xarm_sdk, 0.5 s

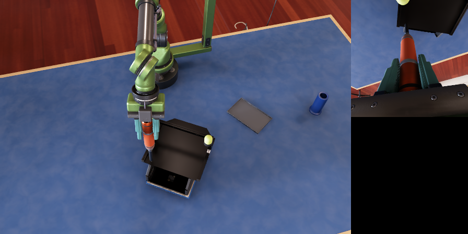R 451 -122 276, 27 -8 -96, 26 96 0, 35. Camera 962 -178 1086, -55 15 -82, 26 97 0
arm.set_servo_cartesian([451.1, -122.4, 276.2, -179.7, 16.3, 164.9])
arm.set_gripper_position(312)

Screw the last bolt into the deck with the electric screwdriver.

arm.set_servo_cartesian([451.4, -122.4, 272.8, -179.7, 16.3, 164.9])
arm.set_gripper_position(0)
